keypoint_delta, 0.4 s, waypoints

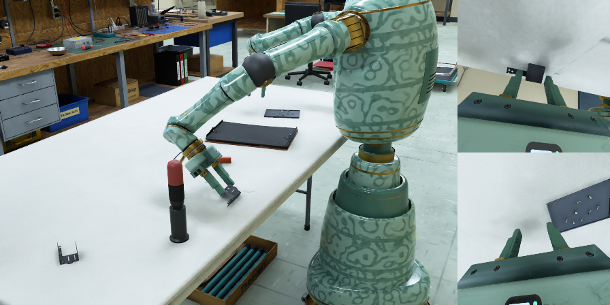R 107 567 2016, -2 100 0, 95 2 -32, 52. L -21 620 1239, 63 70 -33, 46 0 89, 45. Base. Camera 648, -1 38 92, 100 2 0

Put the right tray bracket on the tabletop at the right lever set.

R500500500500500500500500500 L500499499479501460520501540 B500500500
